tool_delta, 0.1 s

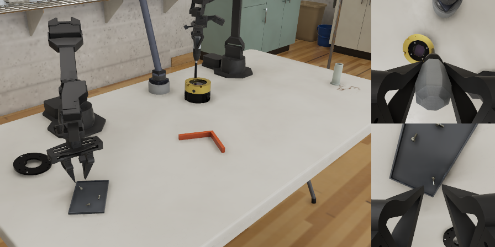R -297 661 957, -1 100 1, -81 0 -58, 30. L 59 482 1703, -1 100 -3, -1 3 100, 33. Camera 703, 1 45 89, 100 -2 0

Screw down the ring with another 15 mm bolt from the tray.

R500500500500500500499 L500500500500500500496
